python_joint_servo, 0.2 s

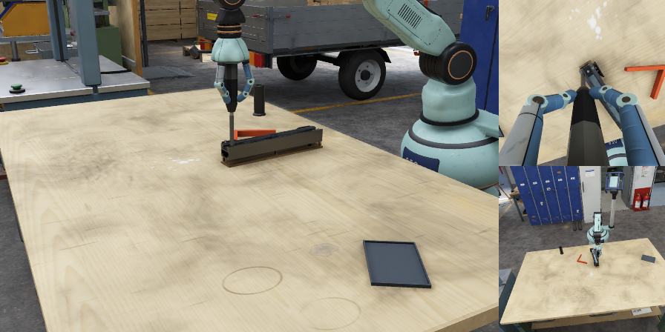R joints 10 36 54 2 80 140, 599 -99 188, 0 1 -100, -87 -50 -1, 23, tips 0 -17 145, 20 9 146, -17 11 145. Torso joints 155. Base. Camera 1170 1116 489, -43 -84 -34, -89 46 -1
arm.servo_j([0.171, 0.631, 0.939, 0.042, 1.389, 2.441])
arm.gripper.move(0.023)
arm.move_thumb(0.000, -0.017, 0.145)
arm.move_index(0.020, 0.009, 0.146)
arm.move_middle(-0.017, 0.011, 0.145)
torso.move(0.155)
base.move(0.000, 0.000, 0.000)

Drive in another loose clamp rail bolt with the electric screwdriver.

arm.servo_j([0.170, 0.635, 0.941, 0.040, 1.383, 2.442])
arm.gripper.move(0.008)
arm.move_thumb(0.000, 0.010, 0.128)
arm.move_index(-0.016, -0.010, 0.118)
arm.move_middle(0.016, -0.006, 0.121)
